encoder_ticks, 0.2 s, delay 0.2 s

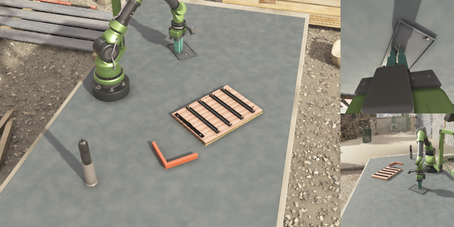R joints -49 37 16 102 -27 49 -107, 205 377 17, 0 -1 -100, 23 97 -1, 10. Camera 716 -1380 1203, -23 71 -66, 96 29 -2
1487,2473,2230,3214,1736,2610,830,10

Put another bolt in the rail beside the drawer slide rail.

1487,2472,2230,3214,1736,2610,830,18
